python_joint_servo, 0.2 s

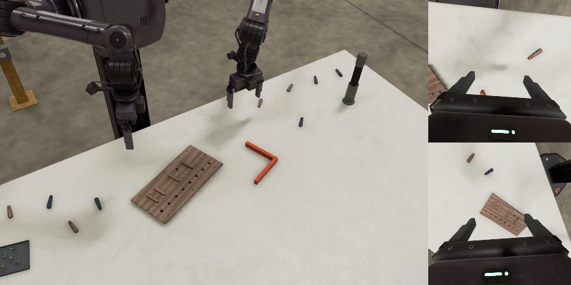R joints 126 30 -118 95 -81 29 87, 507 -167 288, 0 -4 -100, -89 46 -2, 110. L joints 78 70 -88 117 -83 -8 -44, 393 298 107, 0 -1 -100, 0 100 -1, 110. Torso joints 710. Base. Camera 1348 -391 1148, -58 34 -74, 51 86 0
right.servo_j([2.204, 0.522, -2.066, 1.659, -1.407, 0.499, 1.516])
right.gripper.move(0.110)
left.servo_j([1.370, 1.221, -1.544, 2.038, -1.454, -0.136, -0.766])
left.gripper.move(0.110)
torso.move(0.710)
base.move(0.000, 0.000, 0.000)

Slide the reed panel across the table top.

right.servo_j([2.143, 0.491, -2.051, 1.627, -1.388, 0.458, 1.226])
left.servo_j([1.371, 1.222, -1.543, 2.040, -1.456, -0.136, -0.763])
torso.move(0.709)
